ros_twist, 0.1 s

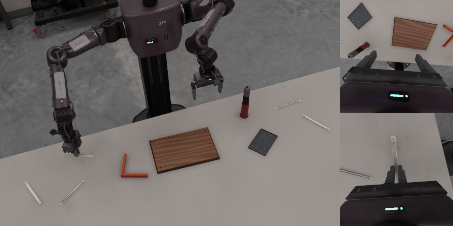R 455 -548 824, 1 0 -100, -88 47 -1, 9. L 567 107 1121, 0 0 -100, 0 -100 0, 110. Base. Camera 1668 -314 2324, -65 14 -75, 29 95 -7

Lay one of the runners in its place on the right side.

right_twist: {linear: {x: 0.069, y: 0.201, z: 0.019}, angular: {x: -0.04, y: -0.03, z: 0.95}}
right_gripper: {position: 0.000}
left_twist: {linear: {x: 0.000, y: 0.000, z: 0.000}, angular: {x: 0.00, y: 0.00, z: 0.00}}
left_gripper: {position: 0.110}
cmd_vel: {linear: {x: 0.000, y: 0.000}, angular: {z: 0.00}}
